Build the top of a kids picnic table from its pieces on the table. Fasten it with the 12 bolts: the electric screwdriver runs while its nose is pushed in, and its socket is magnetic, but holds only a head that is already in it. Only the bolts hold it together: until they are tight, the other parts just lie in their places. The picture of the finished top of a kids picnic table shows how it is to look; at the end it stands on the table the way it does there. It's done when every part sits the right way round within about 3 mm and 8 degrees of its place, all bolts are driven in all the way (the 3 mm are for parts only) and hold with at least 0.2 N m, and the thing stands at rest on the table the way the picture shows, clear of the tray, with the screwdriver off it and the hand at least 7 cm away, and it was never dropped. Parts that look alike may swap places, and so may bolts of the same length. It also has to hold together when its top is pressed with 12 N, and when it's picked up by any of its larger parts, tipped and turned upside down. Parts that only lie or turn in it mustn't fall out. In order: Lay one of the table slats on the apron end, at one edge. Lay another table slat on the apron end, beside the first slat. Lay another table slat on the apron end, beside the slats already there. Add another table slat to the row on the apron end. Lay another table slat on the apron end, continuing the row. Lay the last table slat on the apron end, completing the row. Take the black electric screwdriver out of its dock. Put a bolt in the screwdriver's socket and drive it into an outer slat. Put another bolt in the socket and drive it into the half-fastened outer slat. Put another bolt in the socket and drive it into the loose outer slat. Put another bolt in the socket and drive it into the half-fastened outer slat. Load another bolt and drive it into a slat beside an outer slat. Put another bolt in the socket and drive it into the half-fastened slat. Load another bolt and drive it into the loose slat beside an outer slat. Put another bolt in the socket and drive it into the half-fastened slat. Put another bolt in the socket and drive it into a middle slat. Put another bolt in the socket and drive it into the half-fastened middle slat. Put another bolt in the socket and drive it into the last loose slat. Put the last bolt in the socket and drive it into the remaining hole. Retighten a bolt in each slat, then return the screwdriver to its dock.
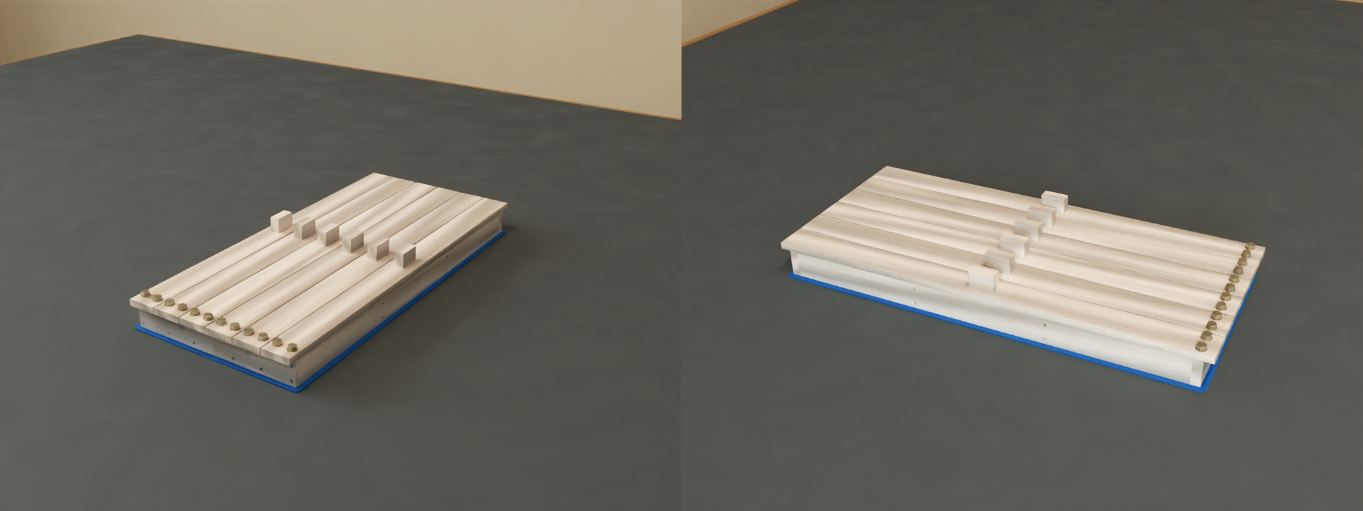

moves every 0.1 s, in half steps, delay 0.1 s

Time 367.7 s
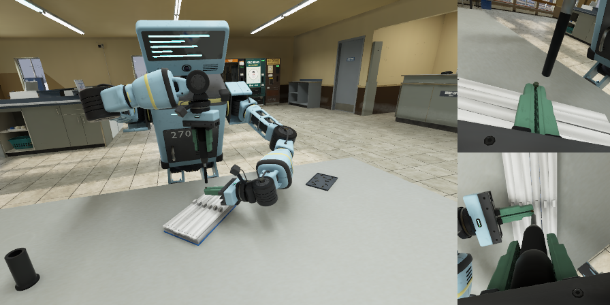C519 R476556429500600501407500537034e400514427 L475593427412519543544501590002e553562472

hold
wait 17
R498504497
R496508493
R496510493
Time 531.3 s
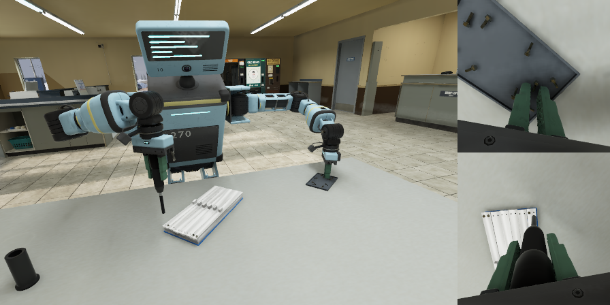C519 R443568404500600498407500537034e371529426 L611615487498600499525501597010e594534558

L500506500
hold
hold
L500502500500500500490
hold
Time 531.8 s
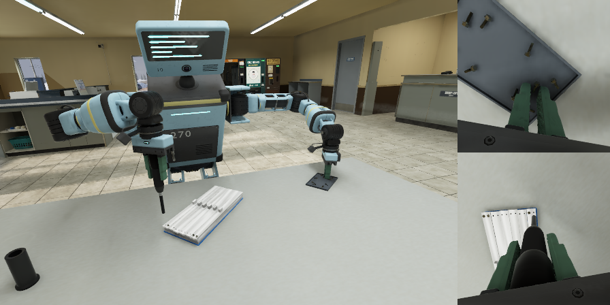C519 R443568404500600498407500537034e371529426 L611616487499600499525501597010e594534558

hold
hold
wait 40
L500498500
L497486499
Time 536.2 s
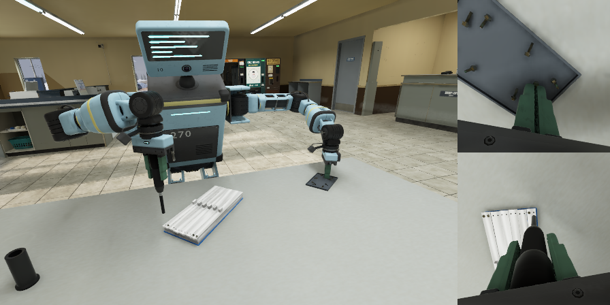C519 R443568404500600498407500537034e371529426 L611616487499600499525501597002e594534558

L492470498
L480450488500502504500
L458444478503504510500
L430460466505504513500
